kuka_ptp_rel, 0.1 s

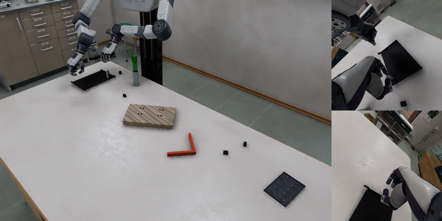R joints 38 23 -55 81 8 -74 70, 620 -159 105, 1 0 -100, 93 -36 1, 6, tips 18 32 106, 18 62 108, 7 44 74, -10 41 66, -21 39 59. L joints 51 14 -100 105 12 -77 83, 395 -80 108, 0 0 -100, -93 36 0, 6, tips 18 -32 106, 18 -62 108, 7 -44 74, -10 -40 66, -21 -39 59. Torso joints 824. Base. Camera 1714 877 856, -75 -30 -59, -38 93 0

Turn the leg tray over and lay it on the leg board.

R: PTP_REL {A1 -0.84, A2 -0.92, A3 -0.36, A4 -2.87, A5 -1.23, A6 2.61, A7 0.57}
R: GRIP(6.9)
L: PTP_REL {A1 -1.09, A2 -1.87, A3 -0.19, A4 -1.84, A5 -0.83, A6 -0.12, A7 0.26}
L: GRIP(6.7)
